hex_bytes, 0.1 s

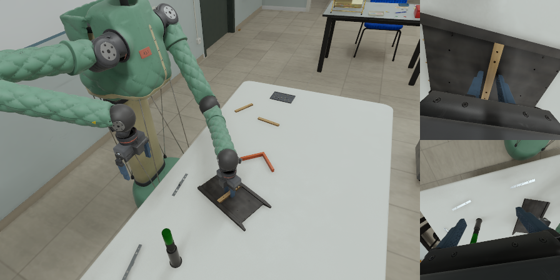R -312 680 684, 0 100 0, 46 0 89, 110. L 13 988 788, 0 100 0, 65 0 -76, 28. Camera 1011, -5 65 76, 100 8 0

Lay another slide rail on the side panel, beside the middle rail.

8008008008008008000008037FC7E4800800800BE6
